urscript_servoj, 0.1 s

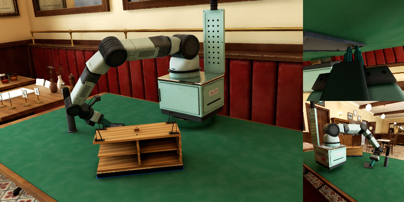R joints 14 81 -32 77 10 72 -37, 289 -320 24, -77 4 -64, -6 -100 0, 10. Camera 1178 846 573, -69 -66 -30, -67 74 -8
servoj([0.2361, 1.4142, -0.5649, 1.3386, 0.1697, 1.2647, -0.6459])
rq_move(228)

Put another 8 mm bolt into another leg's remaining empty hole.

servoj([0.2392, 1.4217, -0.5634, 1.3283, 0.1702, 1.2669, -0.6442])
